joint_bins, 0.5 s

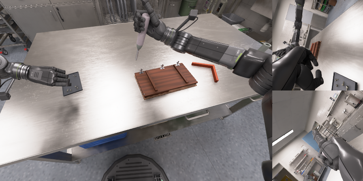R joints 97 37 -97 77 40 43 140, 599 -18 311, -36 91 22, 92 31 24, 0, tips 67 95 80, 22 40 75, 5 37 72, -11 32 67, -28 42 73. L joints 50 60 -32 85 126 -82 -112, 504 285 79, 40 -47 -79, 43 85 -29, 3, tips 18 -34 107, 18 -60 108, 6 -43 74, -10 -40 66, -21 -39 60. Torso joints 179. Base. Camera 158 -4 490, 58 -5 -82, -6 -100 1

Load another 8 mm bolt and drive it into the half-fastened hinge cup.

126 172 141 149 139 74 110 0 128 128 128 128 128 128 128 128 128 128 128 128 128 128 128 138 134 121 128 108 156 196 8 128 128 128 128 128 128 128 128 128 128 128 128 128 128 128 128 128 128 128
